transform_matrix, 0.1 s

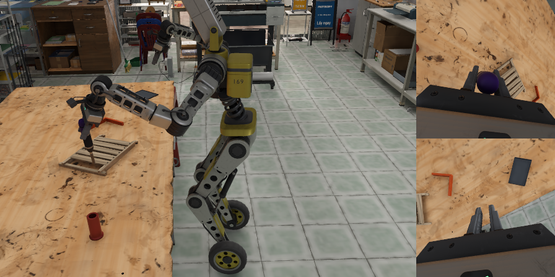R 417 -290 1048, 42 -3 -91, -8 -100 0, 16. L 471 544 1033, 48 1 -87, 49 -83 27, 32. Base. Camera -162 1717 1664, 13 -87 -47, -99 -13 -2
right matrix: 0.902 -0.083 0.424 0.417 -0.075 -0.997 -0.034 -0.290 0.425 -0.002 -0.905 1.048; gripper: 0.016
left matrix: 0.723 0.492 0.484 0.471 0.560 -0.829 0.006 0.544 0.404 0.267 -0.875 1.033; gripper: 0.032
base: 0.000 0.000 0.000

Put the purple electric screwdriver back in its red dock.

right matrix: 0.902 -0.083 0.424 0.417 -0.076 -0.997 -0.034 -0.290 0.425 -0.001 -0.905 1.048
left matrix: 0.677 0.589 0.441 0.450 0.616 -0.781 0.099 0.593 0.404 0.205 -0.892 1.041; gripper: 0.000
